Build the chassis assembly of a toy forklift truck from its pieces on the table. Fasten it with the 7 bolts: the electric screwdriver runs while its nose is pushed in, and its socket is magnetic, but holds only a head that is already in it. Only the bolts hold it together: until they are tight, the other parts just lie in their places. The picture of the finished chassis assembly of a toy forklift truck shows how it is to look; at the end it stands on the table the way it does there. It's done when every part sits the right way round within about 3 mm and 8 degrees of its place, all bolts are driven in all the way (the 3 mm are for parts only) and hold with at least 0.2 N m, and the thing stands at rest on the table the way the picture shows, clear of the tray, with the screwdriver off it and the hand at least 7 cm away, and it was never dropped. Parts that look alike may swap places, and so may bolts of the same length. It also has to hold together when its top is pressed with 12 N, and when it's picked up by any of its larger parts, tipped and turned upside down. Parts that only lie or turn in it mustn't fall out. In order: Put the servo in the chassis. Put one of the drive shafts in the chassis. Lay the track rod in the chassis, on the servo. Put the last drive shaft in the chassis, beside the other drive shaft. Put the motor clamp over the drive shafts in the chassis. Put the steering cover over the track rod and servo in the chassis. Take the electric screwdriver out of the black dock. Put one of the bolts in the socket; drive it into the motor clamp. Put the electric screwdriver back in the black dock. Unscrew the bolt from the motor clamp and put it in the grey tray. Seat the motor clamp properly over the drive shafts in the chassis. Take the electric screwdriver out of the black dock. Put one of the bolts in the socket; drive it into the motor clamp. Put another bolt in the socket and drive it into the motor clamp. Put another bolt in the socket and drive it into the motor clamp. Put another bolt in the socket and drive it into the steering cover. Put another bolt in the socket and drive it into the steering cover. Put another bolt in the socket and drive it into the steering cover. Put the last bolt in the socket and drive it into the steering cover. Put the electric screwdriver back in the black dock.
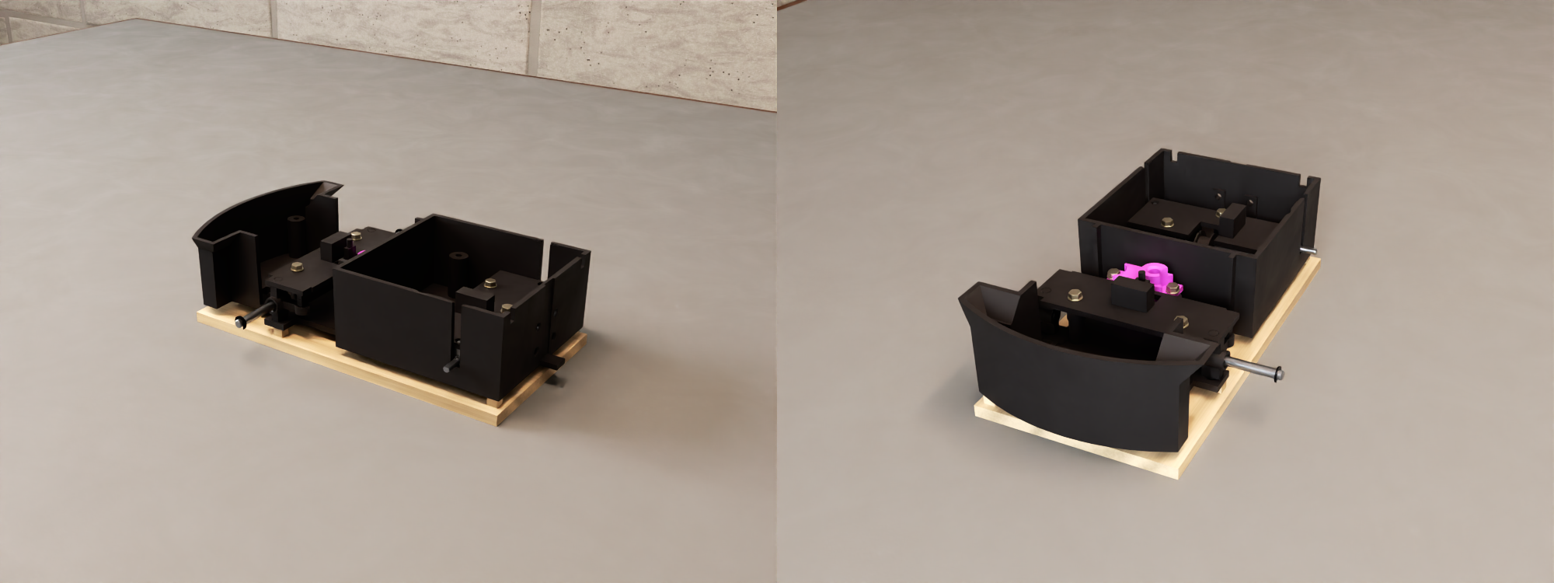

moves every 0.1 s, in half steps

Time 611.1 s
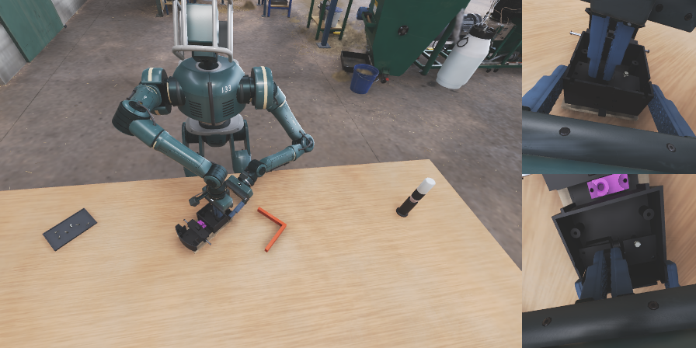C549 R467708375498600497425501566007e405619401 L468706380438531428424499565093e556698471

hold
hold
hold
hold
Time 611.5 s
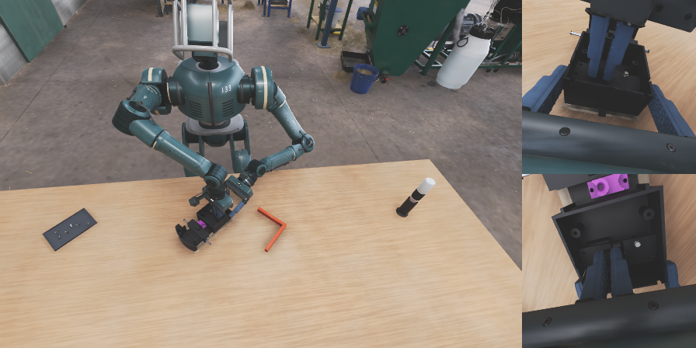C549 R467708375498600497425501566007e405619401 L468706380438531428424499565093e556698471

hold
hold
hold
hold
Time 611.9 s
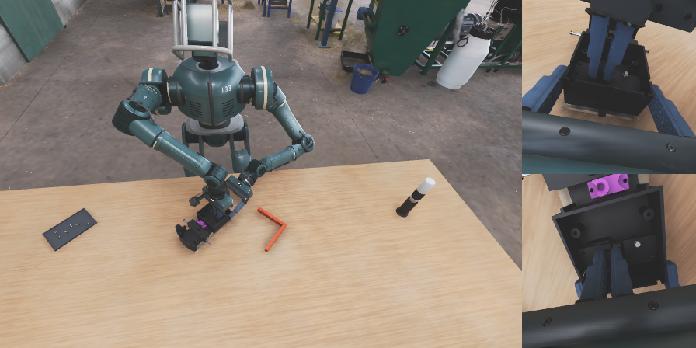C549 R467708375498600497425501566007e405619401 L468706380438531428424499565093e556698471

hold
hold
hold
hold
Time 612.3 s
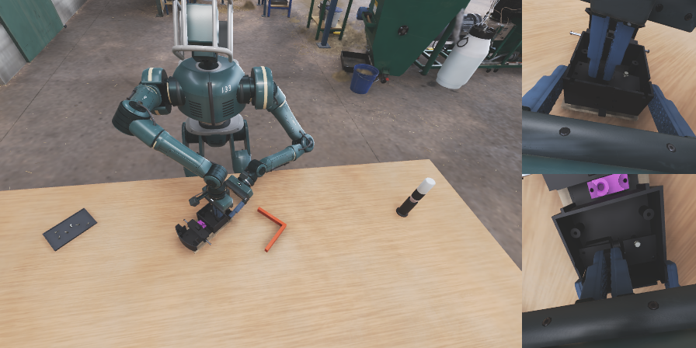C549 R467708375498600497425501566007e405619401 L468706380438531428424499565093e556698471

hold
hold
hold
hold
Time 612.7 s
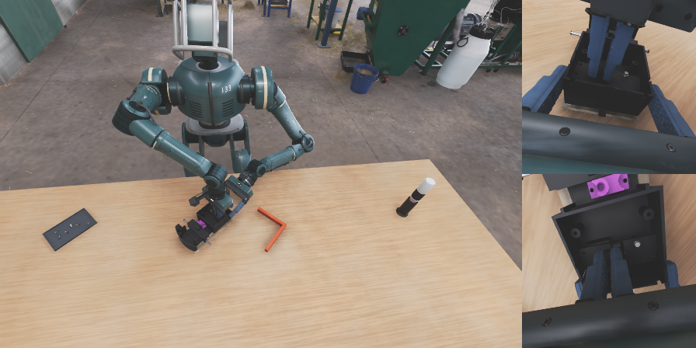C549 R467708375498600497425501566007e405619401 L468706380438531428424499565093e556698471

hold
hold
hold
hold
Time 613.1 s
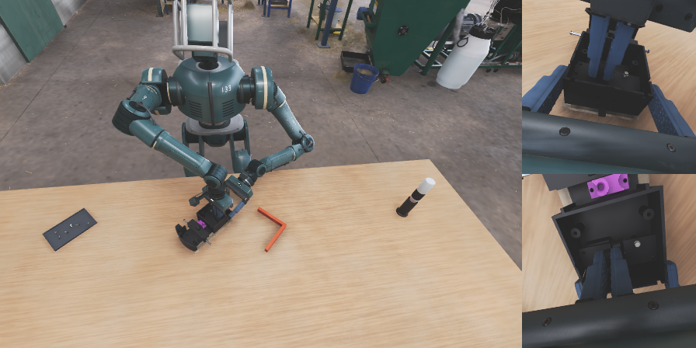C549 R467708375498600497425501566007e405619401 L468706380438531428424499565093e556698471

hold
hold
hold
hold
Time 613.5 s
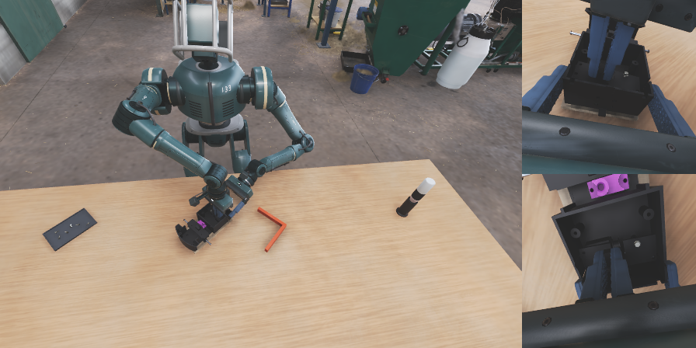C549 R467708375498600497425501566007e405619401 L468706380438531428424499565093e556698471

hold
hold
hold
hold
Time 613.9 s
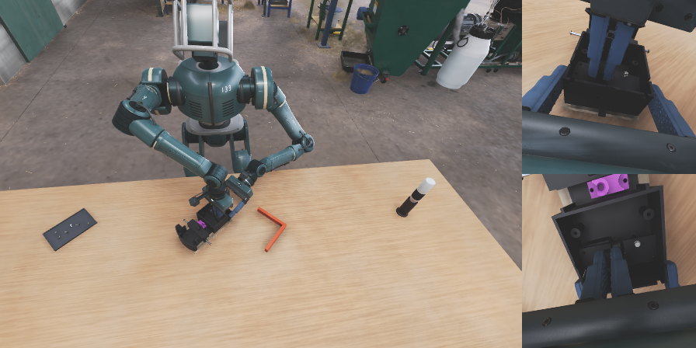C549 R467708375498600497425501566007e405619401 L468706380438531428424499565093e556698471

hold
hold
R519504533507492496500
R520504535
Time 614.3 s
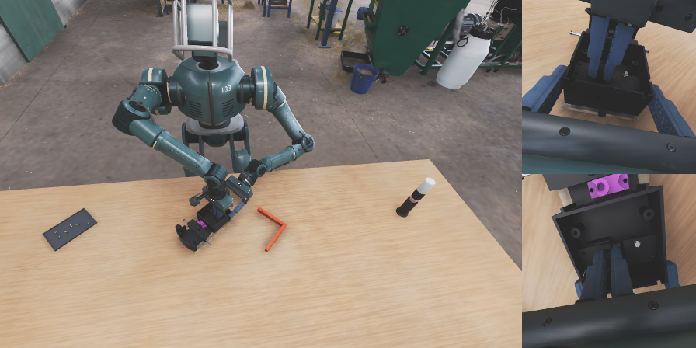C549 R467708375498600496425501566007e405619401 L468706380438531428424499565093e556698471

hold
R521504536510490497500
R522504538
R524504542
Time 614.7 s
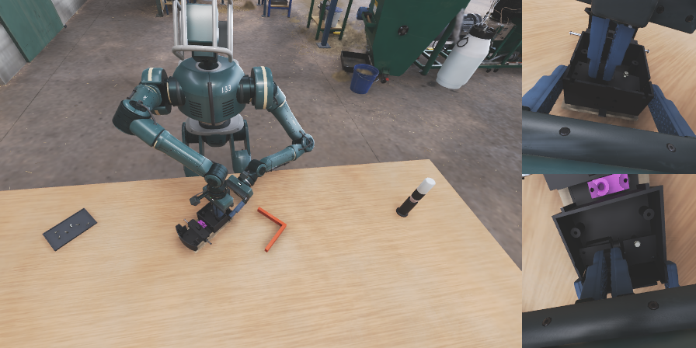C549 R467708375498600495424501565007e405619401 L468706381438531428424499565093e556698471

R524504542
R524504542
R524504542
R525504543
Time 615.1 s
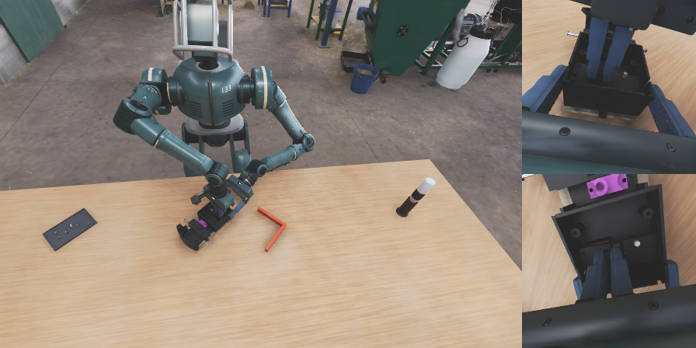C549 R467708376497600495424501565007e406618401 L468706381437531429425499566094e557697471

R525504543
R524504542
R523504540513492495500
R523504540
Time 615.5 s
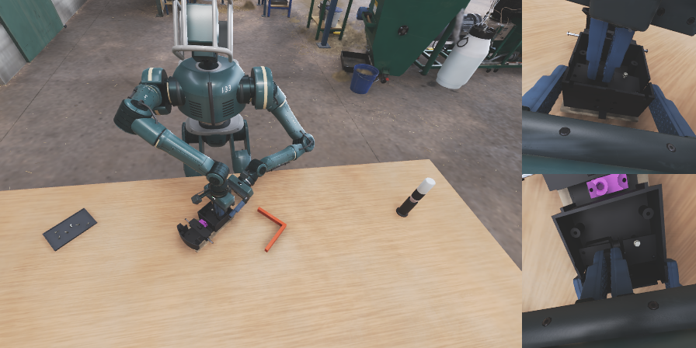C549 R468708376497600495424501565007e406618401 L468706381438532428424499565094e556697471

R523504540512492494500
hold
hold
hold
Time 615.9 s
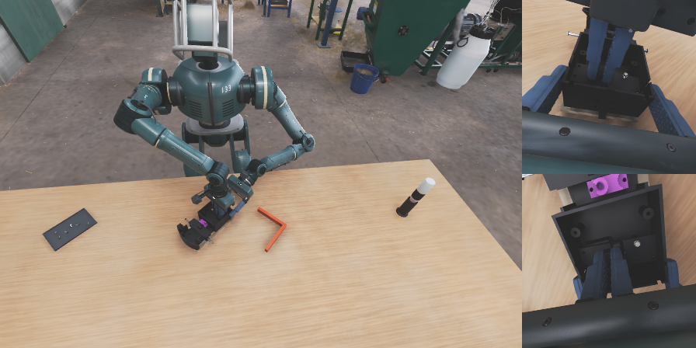C549 R468708376497600495424501565007e406618401 L468706381438532428424499565094e556697471

hold
hold
hold
hold
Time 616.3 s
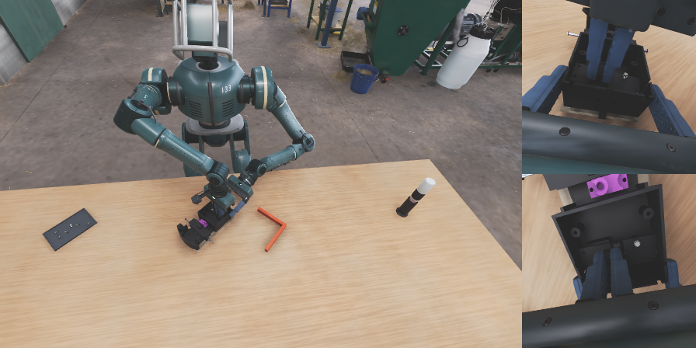C549 R468708376497600495424501565007e406618401 L468706381438532428424499565094e556697471

hold
hold
hold
hold
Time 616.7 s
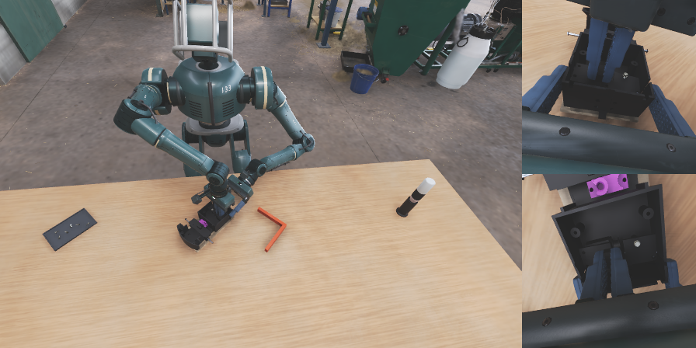C549 R468708376497600495424501565007e406618401 L468706381438532428424499565094e556698471

hold
hold
hold
hold
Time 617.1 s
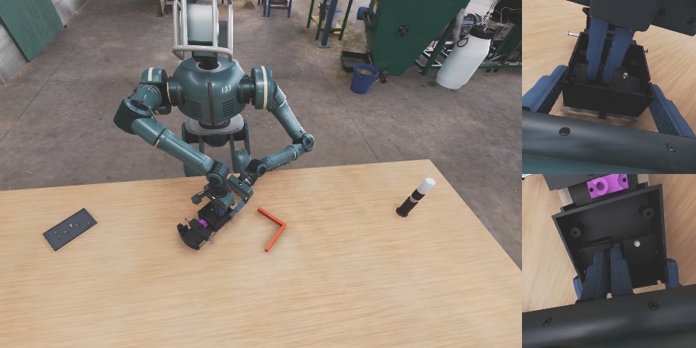C549 R468708376497600495424501565007e406618401 L468706381438532428424499565094e556698471

hold
hold
hold
hold
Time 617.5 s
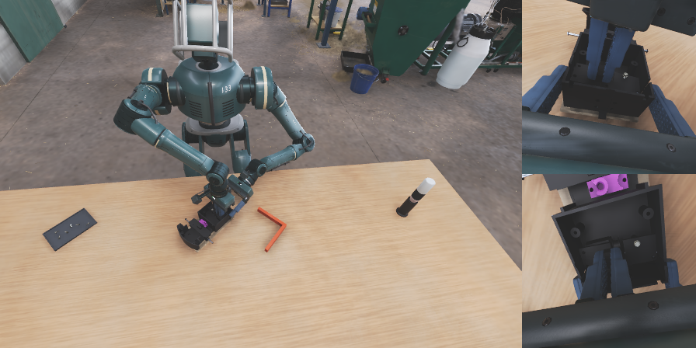C549 R468708376497600495424501565007e406618401 L468706381438532428424499565094e556698471

hold
hold
hold
hold
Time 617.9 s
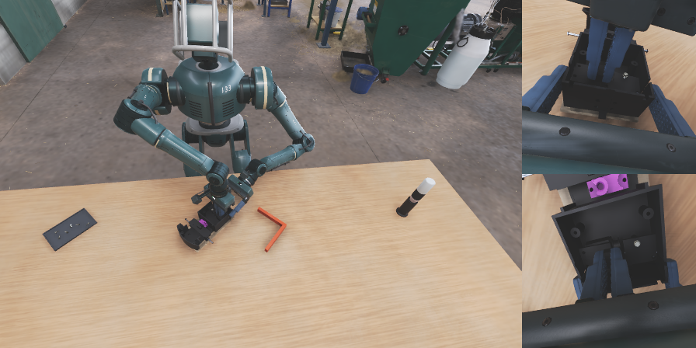C549 R468708376497600495424501565007e406618401 L468706381438532428424499565094e556698471

hold
hold
hold
hold
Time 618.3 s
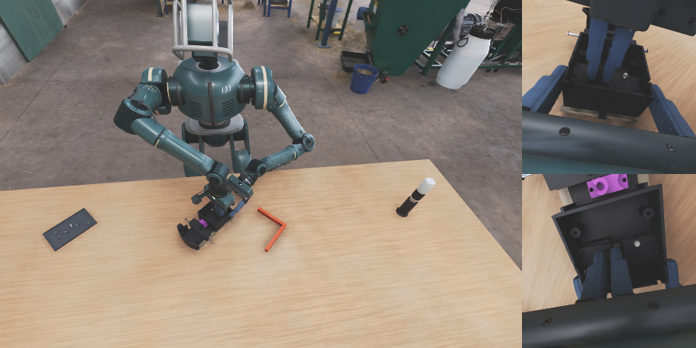C549 R468708376497600495424501565007e406618401 L468706381438532428424499565094e556698471

hold
hold
hold
hold
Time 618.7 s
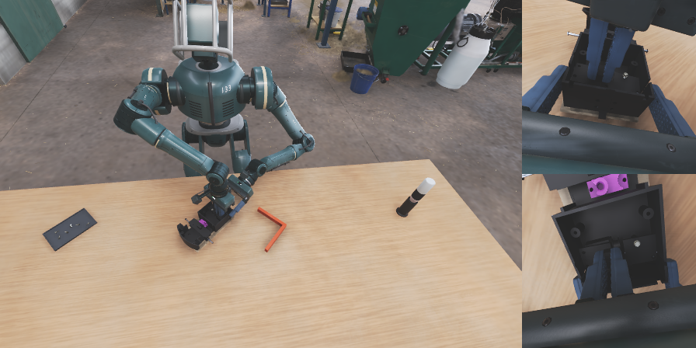C549 R468708376497600495424501565007e406618401 L468706381438532428424499565094e556698471

hold
hold
hold
hold
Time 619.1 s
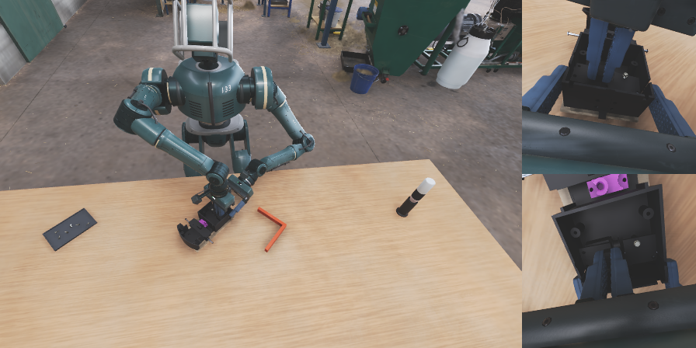C549 R468708376497600495424501565007e406618401 L468706381438532428424499565094e556698471

hold
hold
hold
R522504538
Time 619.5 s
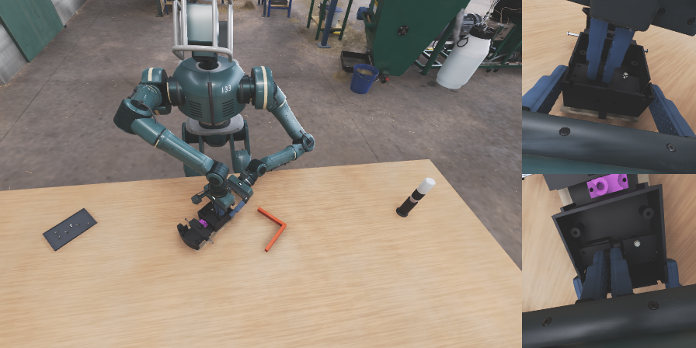C549 R468708376498600495424501565007e406618401 L468706381438532428424499565094e556698471

R521504536
R519504533
R517504529513496495500
R516504528
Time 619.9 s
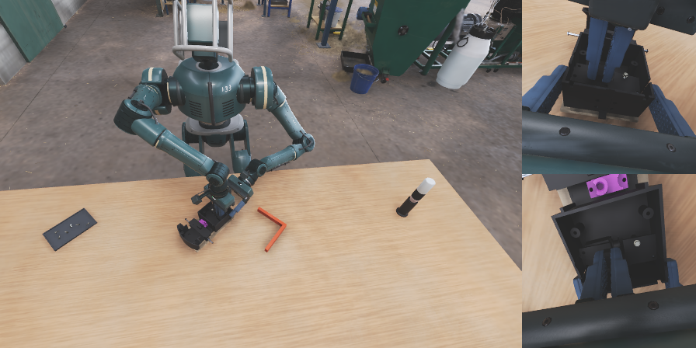C549 R468708376497600496424501565007e406619401 L468706381438532428424499565094e556697471

R515504524511496494500
R511504521
R510504520509498495500
R509504518
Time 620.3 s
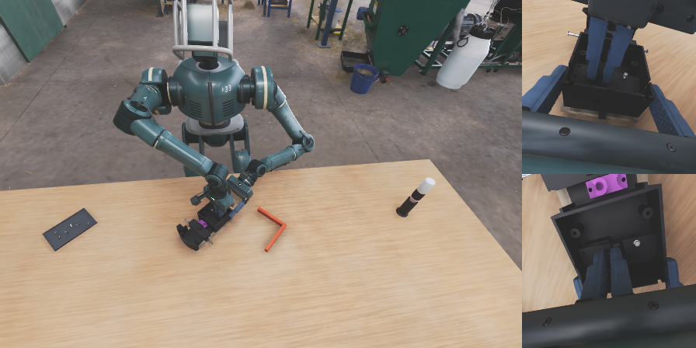C549 R467708376498600496425501566006e405619401 L468706381438532428424499565094e556698471

R508504516509498495500
R507502514
R506502512507500496500
R506502511
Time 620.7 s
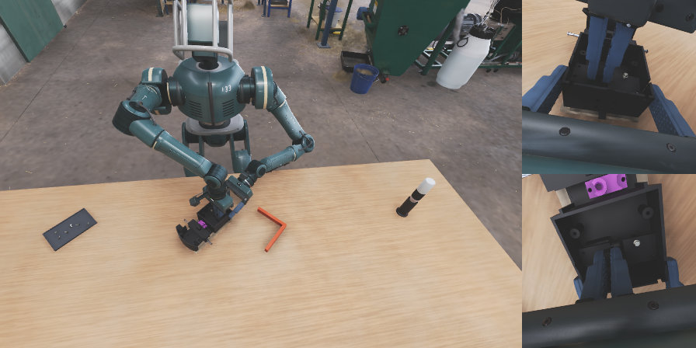C549 R467708375499600498426501567006e405619400 L467706380438531428424499566094e556697470

R505502509505500497500
R504502507505500497500
R501502506
R500502504505502497500
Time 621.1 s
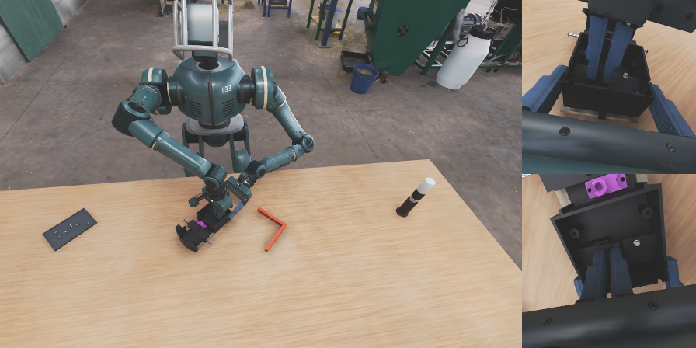C549 R467708374499600498426501567006e404620400 L467706379437531429425499566094e556697469

R499502503
R500502500504502498500
R499502498504502498500
R496502497
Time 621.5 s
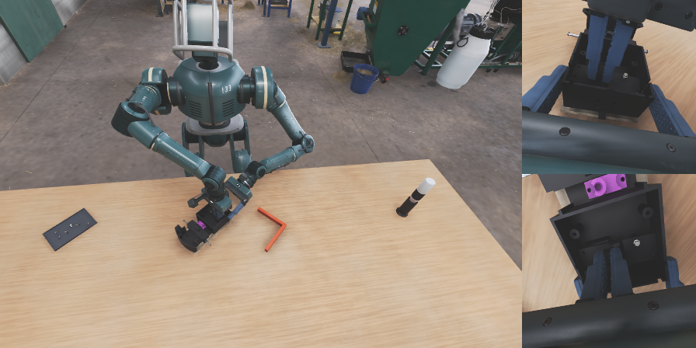C549 R466708374500600499427500568006e404620400 L467706379437531429425499566094e556697469

R497502499502502499500
hold
hold
hold
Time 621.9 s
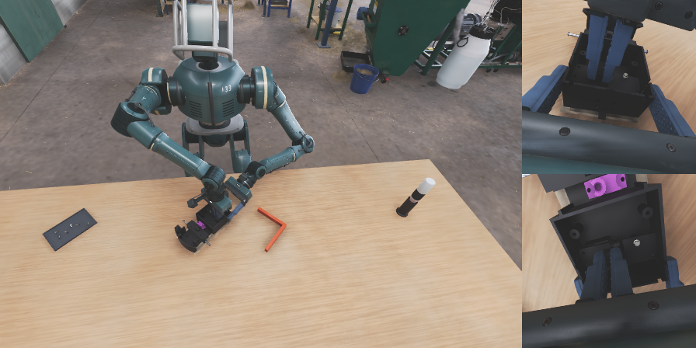C549 R466708374500600499427500568006e403620400 L466706379437531429425499566094e556697469

hold
hold
hold
hold
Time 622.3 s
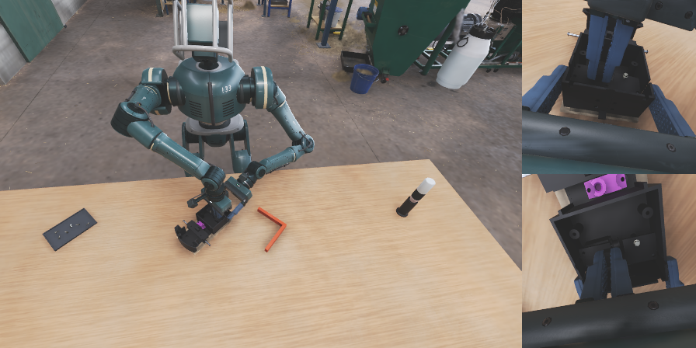C549 R466708374500600499427500568006e403620400 L466706379437531429425499566094e556697469

R500502500502502499515
R500502500502502499508
hold
hold
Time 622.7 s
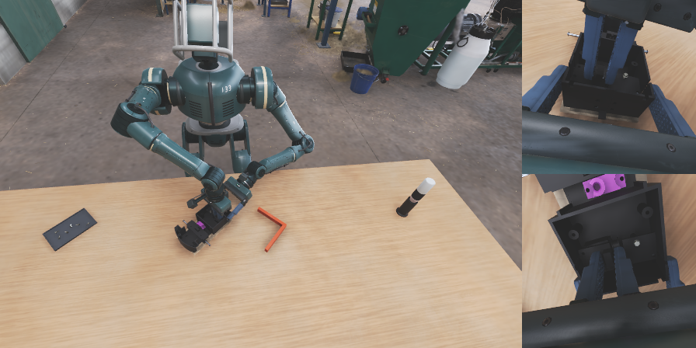C549 R466708374500600500427500569014e403621400 L466706379437531429425499566094e555697469

hold
hold
R499494498
R499482498e503484505
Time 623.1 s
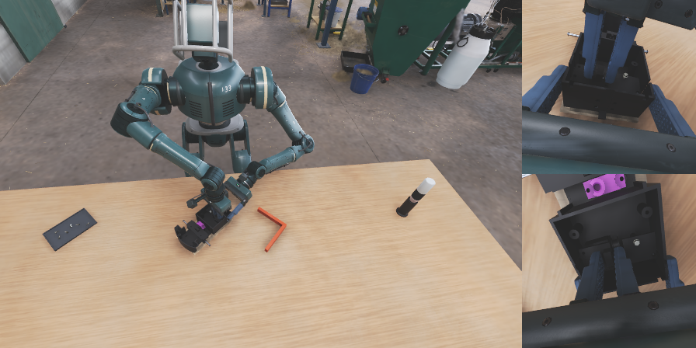C549 R466707374500600500428500569014e403620400 L466706379437531429425499566094e555697468

R498474501500494500500
R494474505500484500500
R488480506500474500500
R486486507500466500500
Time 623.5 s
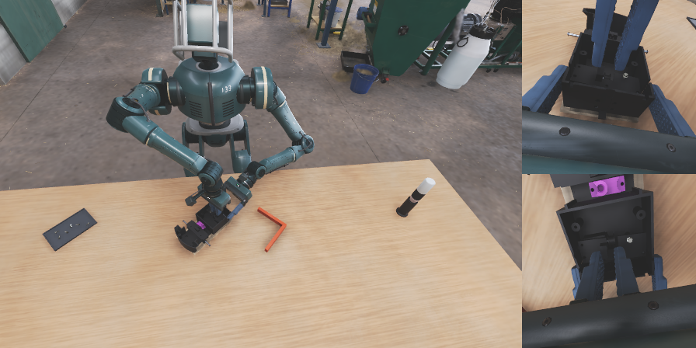C549 R464702375500600500418500558014e401617401 L466706378437531429425499566094e555697468

R486492507500464500503
R484494508500462500500
R483492511500462500495
R483490511500462500500
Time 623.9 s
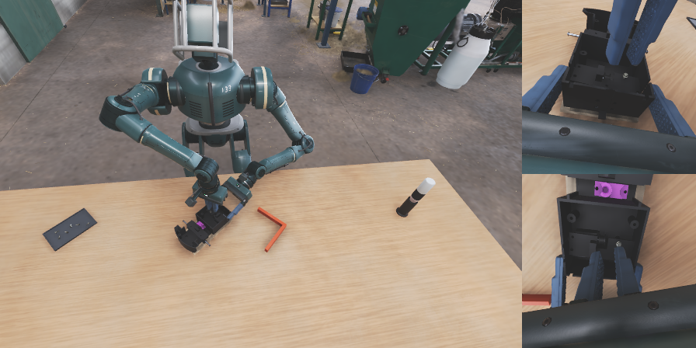C549 R461701377501600500405500533012e396616401 L466706379437531429425499566094e555697468

R484492508501464502500
R485494506501468502500
R489494506500476500500
R495496503500488500500
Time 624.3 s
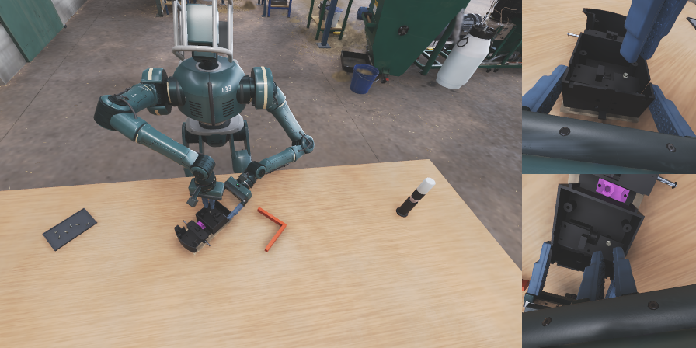C549 R458699378500600500401500512012e393616401 L466706379437531429425499566094e555697468

R500500500500496500500
hold
R500500500
hold
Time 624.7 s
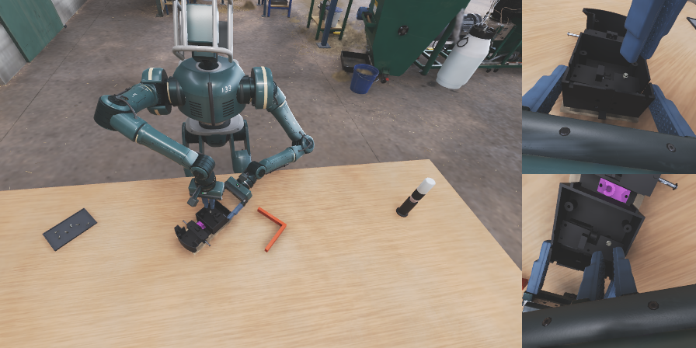C549 R458699378500600500401500511012e393616401 L466706378437531429425499566094e555697468

hold
hold
hold
hold
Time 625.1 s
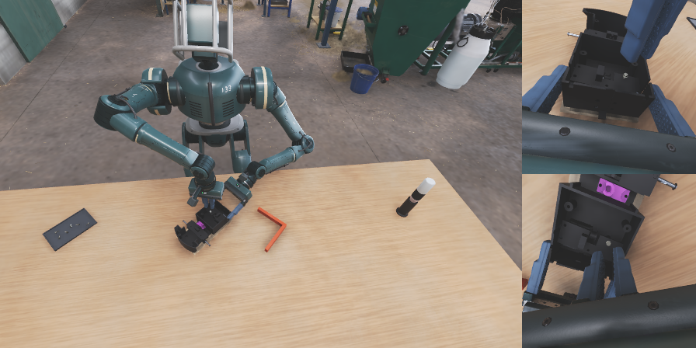C549 R458699378500600500401500511012e392616401 L466706378437531429425499566094e555697468

hold
hold
hold
hold
